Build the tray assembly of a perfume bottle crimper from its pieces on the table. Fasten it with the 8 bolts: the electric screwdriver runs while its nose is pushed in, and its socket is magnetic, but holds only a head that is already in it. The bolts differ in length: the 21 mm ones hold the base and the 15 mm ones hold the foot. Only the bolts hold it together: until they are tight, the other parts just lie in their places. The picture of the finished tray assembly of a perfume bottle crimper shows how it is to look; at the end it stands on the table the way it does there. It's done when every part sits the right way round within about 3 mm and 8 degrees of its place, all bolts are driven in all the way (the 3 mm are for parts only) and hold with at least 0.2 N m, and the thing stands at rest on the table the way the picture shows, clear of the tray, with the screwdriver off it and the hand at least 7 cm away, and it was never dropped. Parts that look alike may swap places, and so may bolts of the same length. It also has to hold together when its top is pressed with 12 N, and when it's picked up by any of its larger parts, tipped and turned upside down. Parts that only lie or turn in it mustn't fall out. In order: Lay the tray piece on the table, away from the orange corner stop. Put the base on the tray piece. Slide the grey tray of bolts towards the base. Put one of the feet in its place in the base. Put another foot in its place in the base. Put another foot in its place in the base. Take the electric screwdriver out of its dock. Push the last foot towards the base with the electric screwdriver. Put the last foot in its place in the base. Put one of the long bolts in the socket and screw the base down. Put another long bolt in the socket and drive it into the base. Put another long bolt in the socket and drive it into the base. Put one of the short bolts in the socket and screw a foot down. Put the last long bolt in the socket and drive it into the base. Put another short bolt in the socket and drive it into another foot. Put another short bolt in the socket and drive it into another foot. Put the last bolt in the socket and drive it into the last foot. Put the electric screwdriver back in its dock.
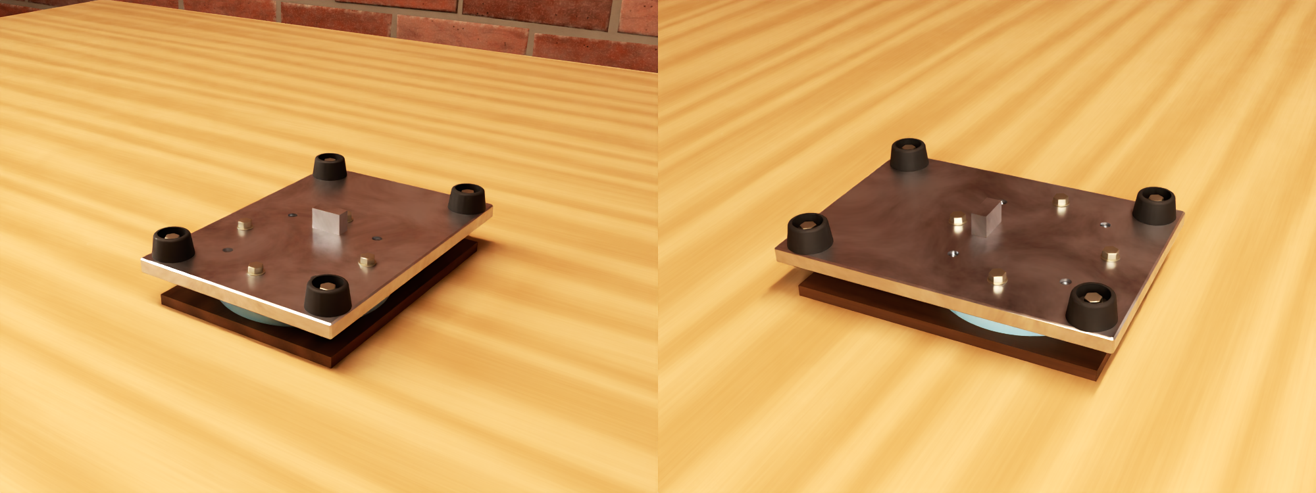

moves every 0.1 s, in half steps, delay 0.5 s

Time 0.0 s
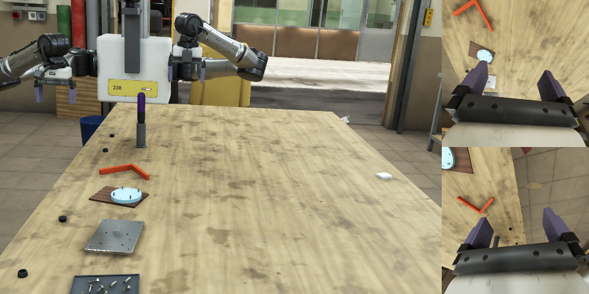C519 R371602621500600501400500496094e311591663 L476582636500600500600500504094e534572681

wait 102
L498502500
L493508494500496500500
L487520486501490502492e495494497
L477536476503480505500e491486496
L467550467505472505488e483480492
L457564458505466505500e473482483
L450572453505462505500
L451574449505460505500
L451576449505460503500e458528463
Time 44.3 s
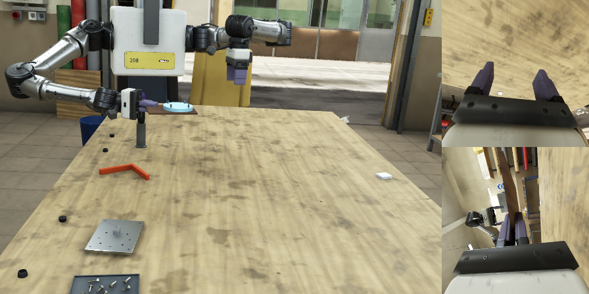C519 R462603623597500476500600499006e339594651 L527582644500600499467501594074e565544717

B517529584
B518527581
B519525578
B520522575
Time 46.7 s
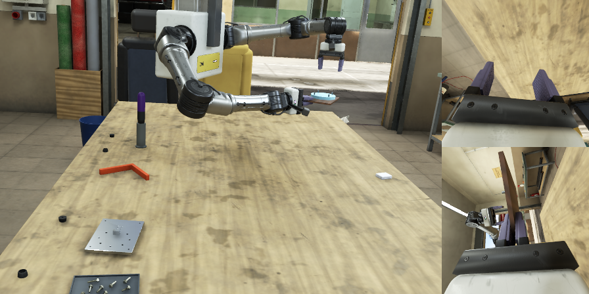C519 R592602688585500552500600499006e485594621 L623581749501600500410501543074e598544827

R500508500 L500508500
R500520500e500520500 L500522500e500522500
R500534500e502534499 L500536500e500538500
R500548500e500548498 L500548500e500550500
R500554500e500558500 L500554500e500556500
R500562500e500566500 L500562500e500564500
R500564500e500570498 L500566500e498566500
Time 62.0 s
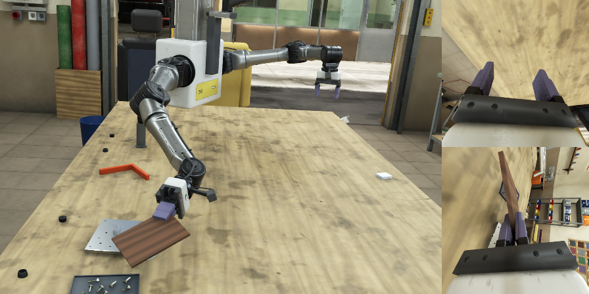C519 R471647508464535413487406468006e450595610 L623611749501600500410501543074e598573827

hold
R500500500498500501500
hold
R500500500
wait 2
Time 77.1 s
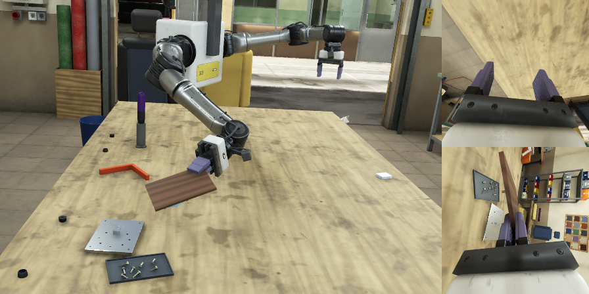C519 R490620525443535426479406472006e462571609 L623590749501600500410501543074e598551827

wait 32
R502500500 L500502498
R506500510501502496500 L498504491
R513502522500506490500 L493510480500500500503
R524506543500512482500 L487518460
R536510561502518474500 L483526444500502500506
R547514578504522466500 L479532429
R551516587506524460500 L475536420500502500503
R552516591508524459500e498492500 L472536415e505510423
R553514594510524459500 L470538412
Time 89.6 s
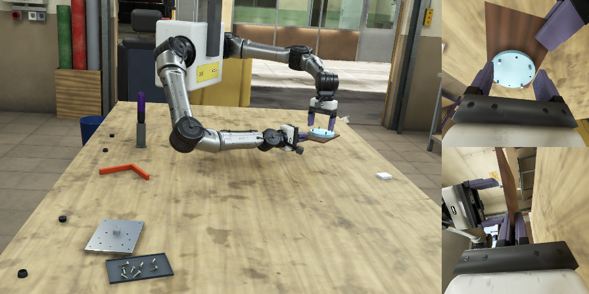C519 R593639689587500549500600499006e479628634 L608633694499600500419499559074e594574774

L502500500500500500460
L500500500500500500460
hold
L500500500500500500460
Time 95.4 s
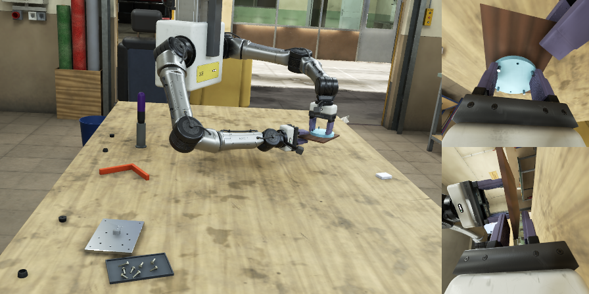C519 R592639688587500550500600499026e477628634 L608636694499600500420500559061e594575773

R470498480 L500480500
R488490491 L502472500
R496480499 L502474500e500480500
R500456500e498482493 L500482498
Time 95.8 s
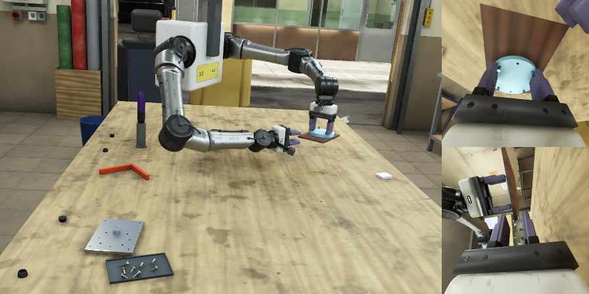C519 R580639682587501550500600499026e464625629 L608636694499600500420500559061e594575773

R500434498 L500492498
R500416498
R500400500
R502400500
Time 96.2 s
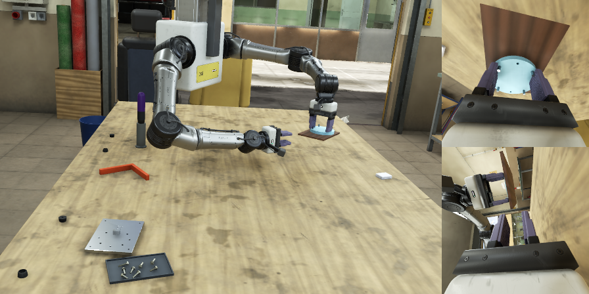C519 R574638678587500550500600499026e460622627 L608632694499600500420500559061e595573774

R502400500
R500400502
R498400500
R500398498
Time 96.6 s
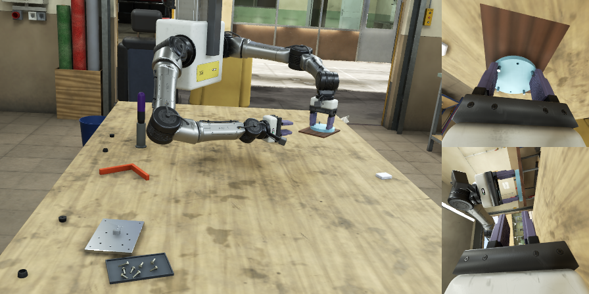C519 R574623678587500550500600499026e461614622 L608630694499600500420500559061e595572774

R500398498
R500398500
R498398501
R500404500
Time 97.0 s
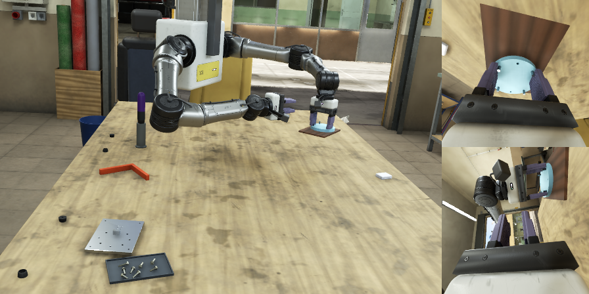C519 R574601678587500549500600499026e464601616 L608630694499600500420500559061e595572774

R500416498
R500438498
R500460500
R500478502
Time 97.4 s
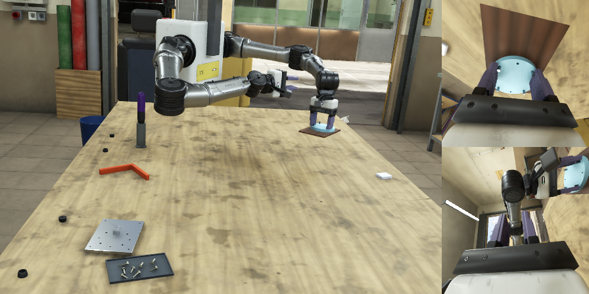C519 R574580678587500550500600500026e467585611 L608630694499600500420500559061e595572774

hold
hold
hold
hold
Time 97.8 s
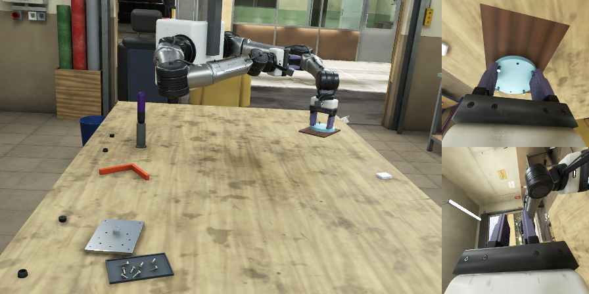C519 R574564678587500549500600500026e468574610 L608630694499600500420500559061e595572774

hold
B500500496
B500500485
B500500470
B500500456
B500500444
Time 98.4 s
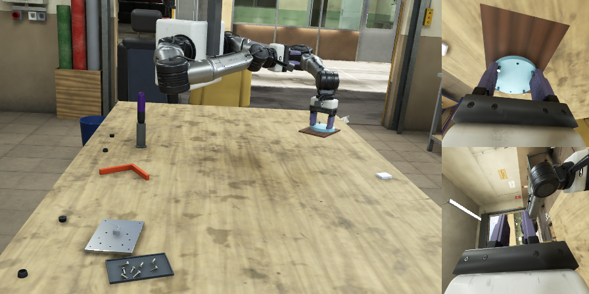C519 R574562678587500550500600500026e468574610 L608630694499600500420500559061e595572774

B500500434
B500500428
B500500426
B500500427
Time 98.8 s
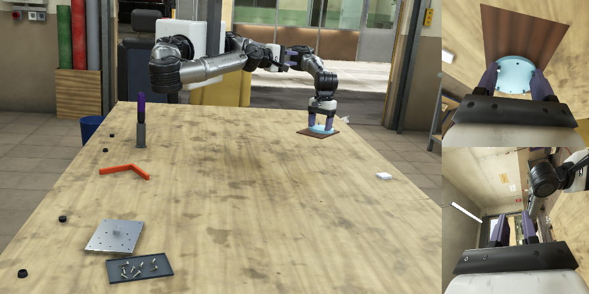C519 R567562671590500543500600500026e456574611 L603630683499600500424499565061e595572764

B500500431
B500500438
B500500448
B500500460
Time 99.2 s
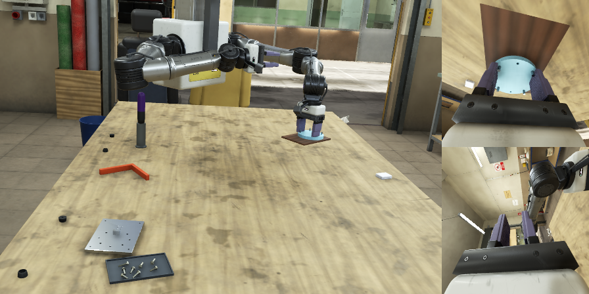C519 R547562653597500523500600500026e426574617 L584630658499600500439499580061e593572739

B500500474
hold
hold
hold
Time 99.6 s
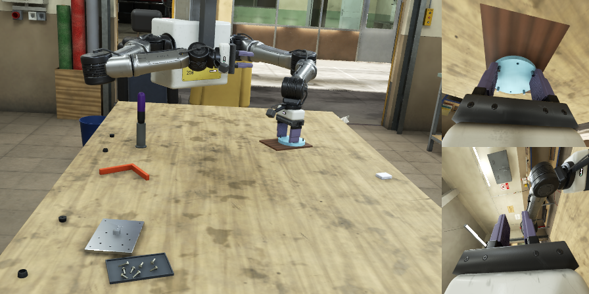C519 R526562641600500505500600499026e401574628 L563630639499600500455499589061e587572717

hold
hold
hold
hold
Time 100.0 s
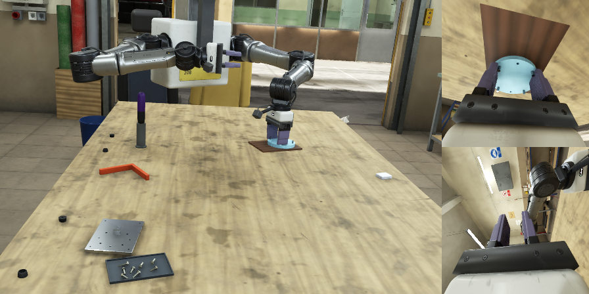C519 R520562639600500500500600499026e395574632 L558630636499600500459500591061e585572712

hold
hold
hold
hold
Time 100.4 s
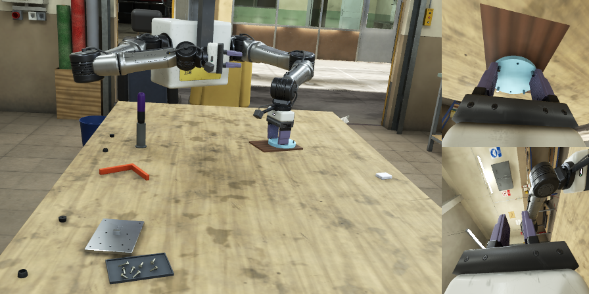C519 R521562639600500500500600499026e395574632 L558630636499600500459500591061e586572712

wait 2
R500502500 L500500500
R500510500 L500510500
R500526500 L500526500e500528500
R500542500 L500542500
R500554500e500556498 L500554502e502556500
R500554500e500560498 L500554500e502560500
R500560500e501562496 L502558500e502562499
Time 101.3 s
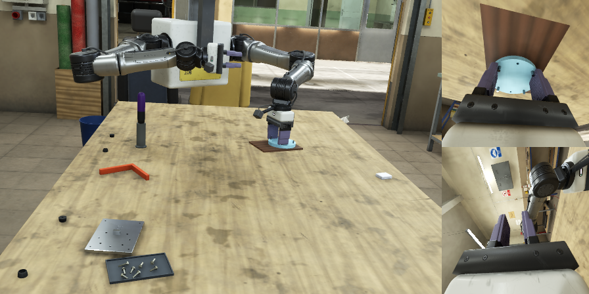C519 R521563639600500500500600499026e395574632 L558631636499600500459500591061e586573712

R500546502 L500544498e502546499
R500534500 L500532498
R500518498 L500516498
hold
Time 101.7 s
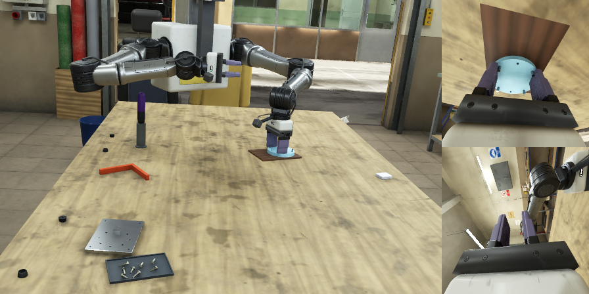C519 R521574639600500500500600500026e395585632 L558642636499600500459499591061e585584712

hold
hold
hold
hold
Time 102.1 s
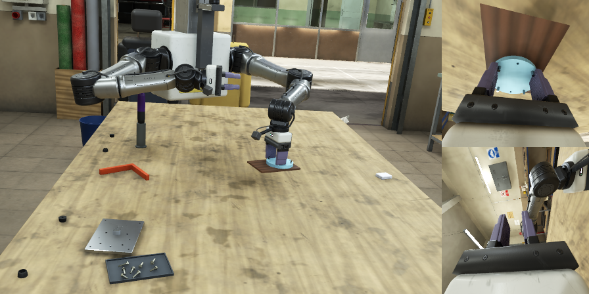C519 R520581639600500500500600499026e395592633 L558649636499600500459500591061e585591712

hold
R500498500 L500498500
hold
Le504510501
hold
Le504516501
R500498500 L500496498
L500502500
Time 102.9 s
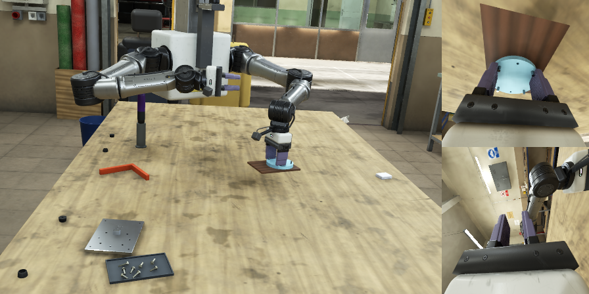C519 R520581639600500500500600499026e395592633 L558649636499600500459500591061e585591712

hold
hold
hold
hold
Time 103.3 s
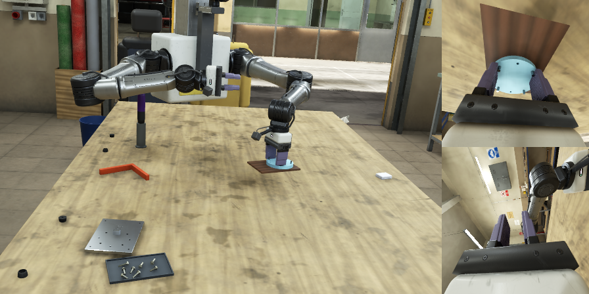C519 R520581639600500500500600500026e395594632 L558649636499600500459500591061e585594712

hold
hold
hold
hold
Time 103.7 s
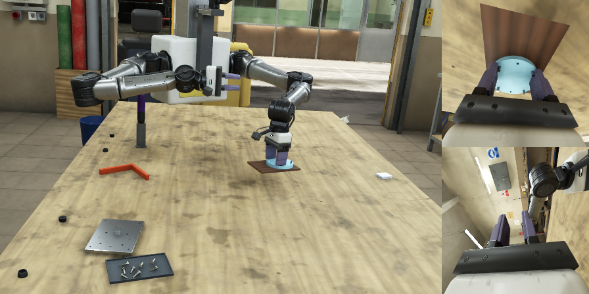C519 R520581639600500500500600499026e395594632 L558649636499600500459500591061e585594712

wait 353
R496500499498498500505 L496498499500504500500
R487500493495496497500 L486498499500512500500
R473502485491492494500 L474498498500522500500
R455504474484488490500 L462500495500532500500
R436504466479484485505e441432529 L454500495500540500500
R420504457474478481500 L448498493500546500500
R411508453467474482500 L448498493500548500500
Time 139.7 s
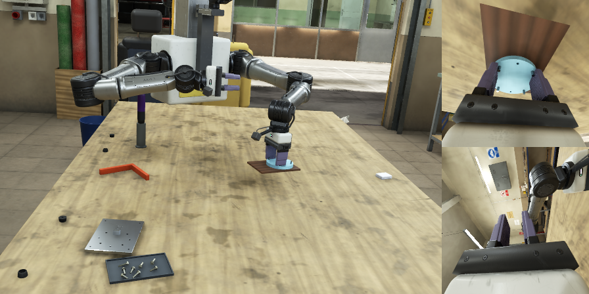C519 R520581639600499501501600498026e393593633 L558649636499600500461500592061e585594712

R407514450465472483500 L448500495500548500500
R407514452462470486500 L448498495500548500500
R407514452460470488500 L448500495500548500500
R407514450457468491505 L448502493500548500500
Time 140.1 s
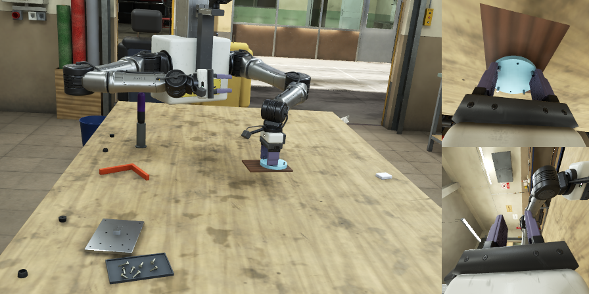C519 R509582633599491512511598486036e382581638 L549649635499600500485500599061e581593709

R407514450456468493500 L448506493500548500500
R407514450454468495500 L452510494500546500500
R405516450453466497500 L452514494500546500500
R405518450451466500497 L450514494500548500500
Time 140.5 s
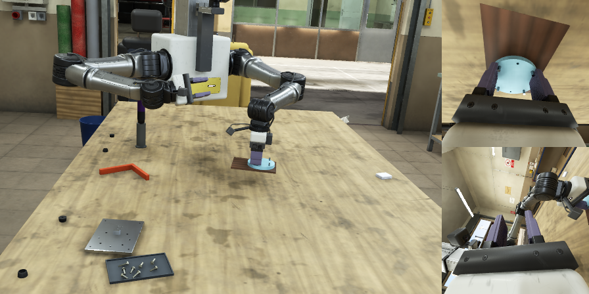C519 R489584623593486535527590465036e374580643 L538649634499600500521500598061e575594705

R408524448448466503500 L450514494500548500500e465502483
R410530449447466507500e529486482 L450514494500548500500
R412540449444468511500 L450514494500548500500
R414548450443468513500 L452520494500546500500
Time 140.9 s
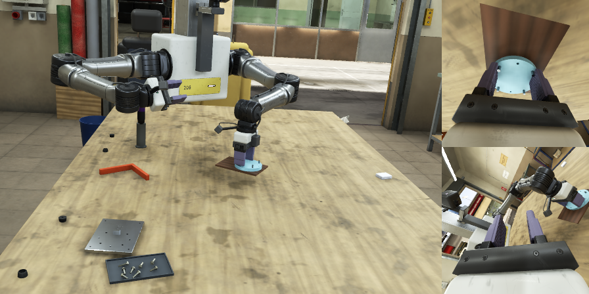C519 R469587612582497558541573446041e375579643 L527651633500600500554500584061e568596702

R416556450443468515500 L460534494500536500500
R416560450443468515500 L472542497500526500500
R418562449442468517500 L486538499
R419562445442468519500 L498526500498504500500
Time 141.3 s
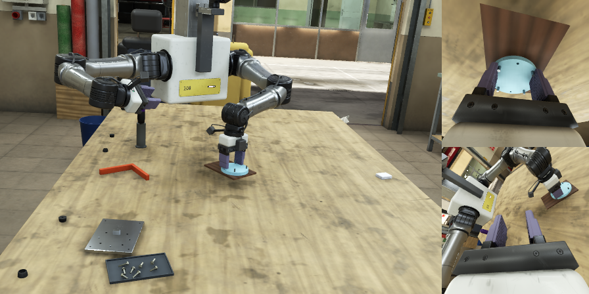C519 R449592601565525572553552433038e380577640 L517654631500600501580500560061e560597698

R419560443440470518500 L502514500
R417558442439472520500
R417556442441472522500e475496517
R420554441441472522500
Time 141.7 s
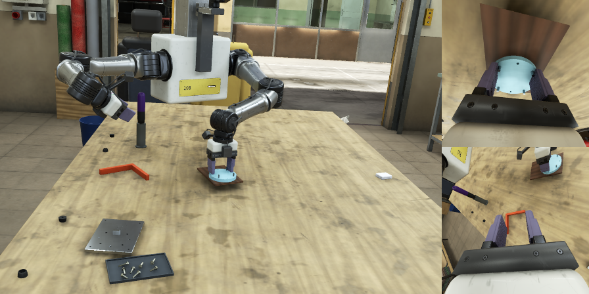C519 R430604591545560566565530430038e383576638 L509662630500600501592500539061e554601697

R420552439441472522500
R422552440438474524500
R422550440438474524500
R424548442440474524500
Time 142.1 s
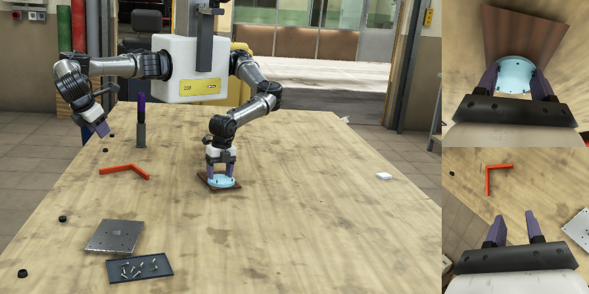C519 R413616580522588542576512436038e380576640 L509665630500600500592500538061e554603697

R431542446445474523500
R440536450450478519500
R458524463464484514500
R475514475477490509500
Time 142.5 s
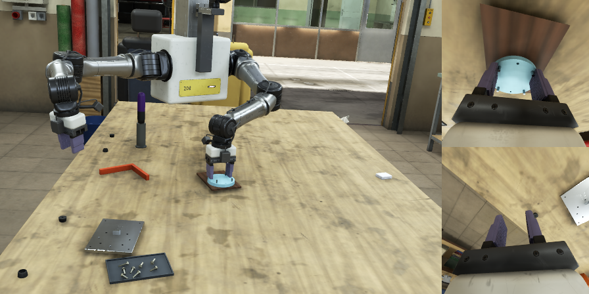C519 R395627569500600504586502449038e371579646 L509664630500600500592500539061e554603697

R493506486487494503500
hold
hold
hold
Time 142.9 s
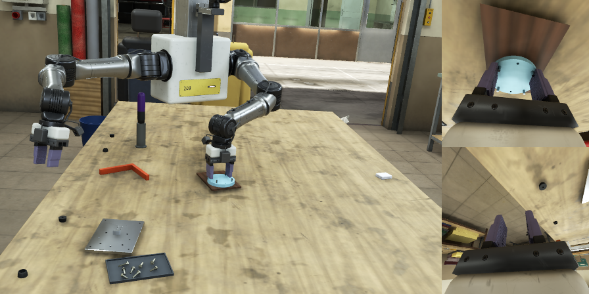C519 R380636559487594468593500463038e365583651 L509665630500600500592500539061e554603697

hold
hold
R500500500 L500502498
L500506498
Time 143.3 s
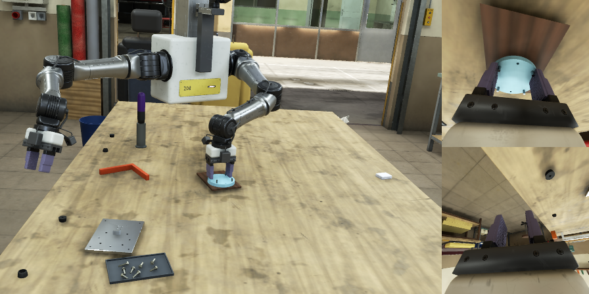C519 R379637557486591461594500466038e364583652 L509665630500600500592500539061e554603697

L500510500
L500510500
L500510500
L500498500
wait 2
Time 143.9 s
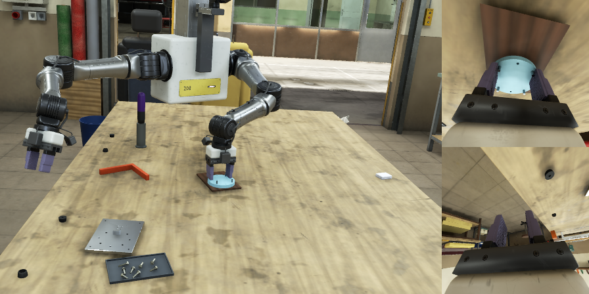C519 R379637557486591461594500466038e364583652 L509666630500600500592500539061e553603697

L500500500
hold
hold
hold
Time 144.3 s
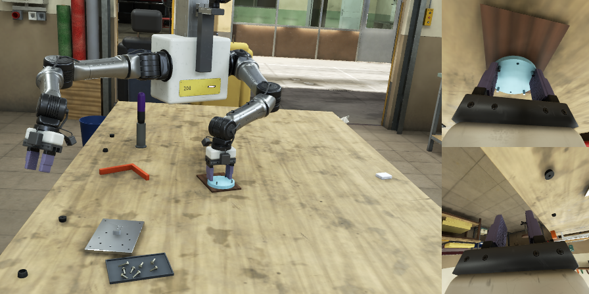C519 R379637557486591461594500466038e364583652 L509666630500600500592500539061e553604697

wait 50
L500500500500500500514
L500500498500500500511
hold
hold
hold
hold
L500498502
L500490502
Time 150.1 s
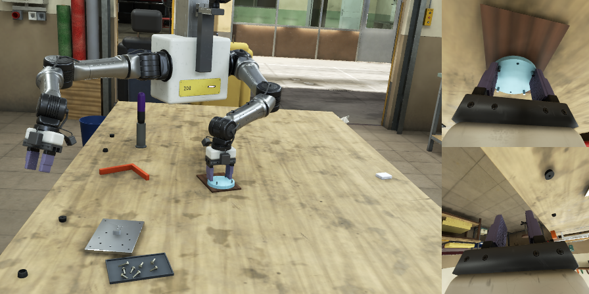C519 R379637557486591461594500466038e364583652 L509666630500600500592500539069e553604697

L500478500
L500462500
L500452500
L500456498
L500470500
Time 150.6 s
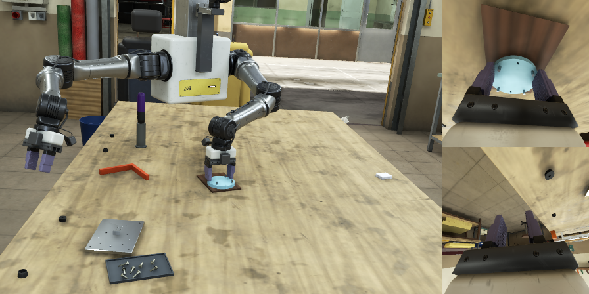C519 R379637557486591461594500466038e364583652 L509665630500600500592500539072e554603697

L500480500
L500484500
L500478500
L502472500
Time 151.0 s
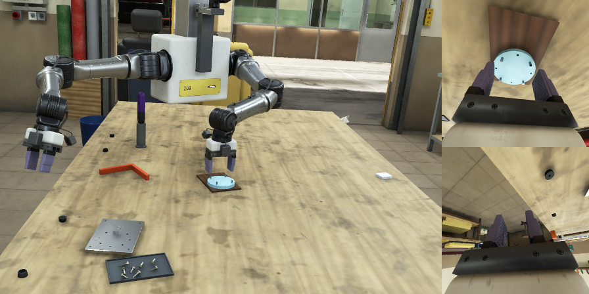C519 R379637557486591461594500466038e364583652 L509657630500600500592500538072e555599697

L502474500
L500482500
hold
hold
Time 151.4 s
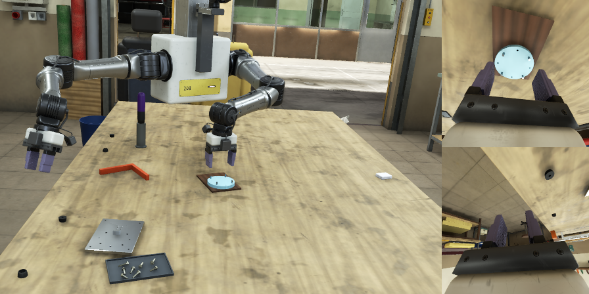C519 R379637557486591461594500466038e364583652 L509652630500600500592500539072e556597697

L500500500
hold
hold
hold
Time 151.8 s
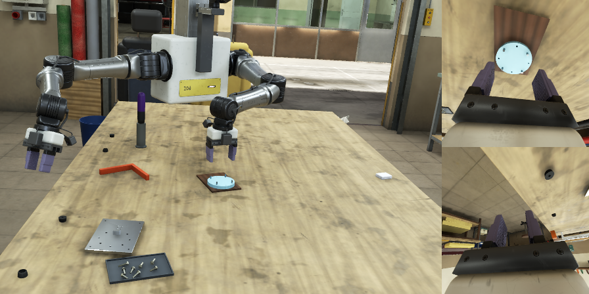C519 R379637557486591461594500466038e364583652 L509648630500600500592500539072e556595697

B500500505
B500500519
B500500536
B500500546
B500500543
B500500527
hold
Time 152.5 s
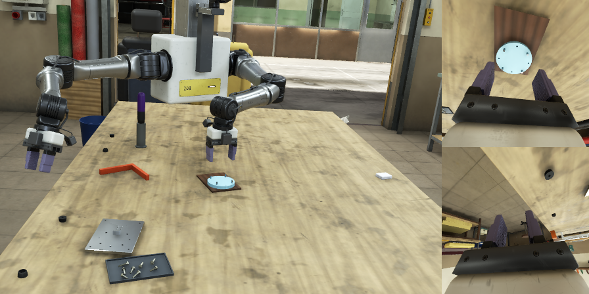C519 R380637556486591461594500467038e366583650 L510648631500600500592500539072e558595698

hold
hold
hold
hold
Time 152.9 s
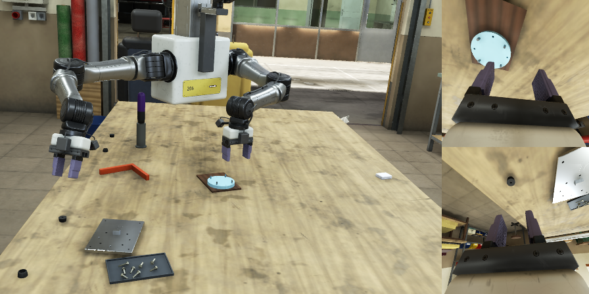C519 R407637546492591459598500479038e380583638 L527648636500600500586500550072e564595709

hold
hold
hold
hold
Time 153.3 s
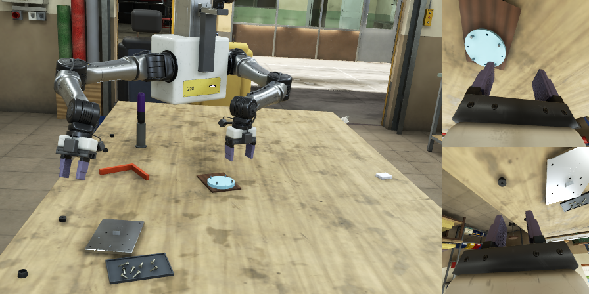C519 R406637546491591459598500479038e379583638 L526648636500600500586500551072e564595709

hold
hold
hold
hold
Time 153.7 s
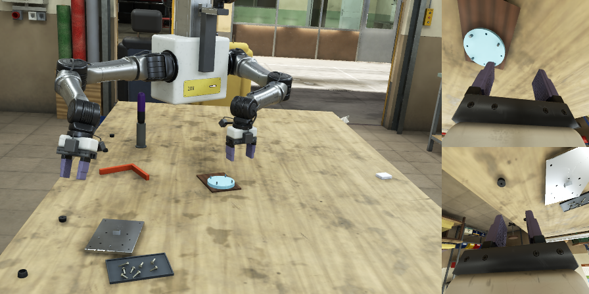C519 R407637546492591459598500479038e380583638 L526648636500600500586500551072e564595709

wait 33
R503500497
R511500490498498501500
R526502480493496502500
R544506465489494503500
R561514453486492505500
